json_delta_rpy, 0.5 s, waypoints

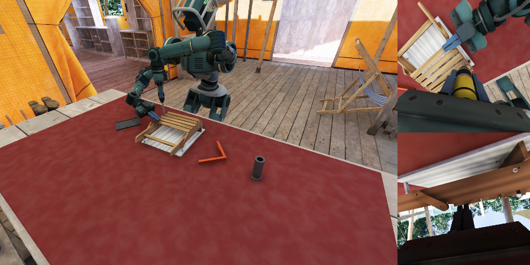R 518 45 94, 0 93 -37, -100 0 -1, 2. L 441 23 210, 1 0 -100, -71 -71 0, 34. Base. Camera 1087 734 598, -67 -48 -57, -57 82 -2

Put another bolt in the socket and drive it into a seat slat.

{"right": {"position": {"x": -0.1, "y": 0.0, "z": -6.7}, "rotation": {"roll": -0.9, "pitch": 0.2, "yaw": 0.1}, "grip": 0.04}, "left": {"position": {"x": 0.0, "y": -0.1, "z": 4.7}, "rotation": {"roll": -0.1, "pitch": 0.2, "yaw": -0.1}, "grip": 0.00}, "base": {"forward": 0.4, "left": -0.3, "turn_left": 0.0}}
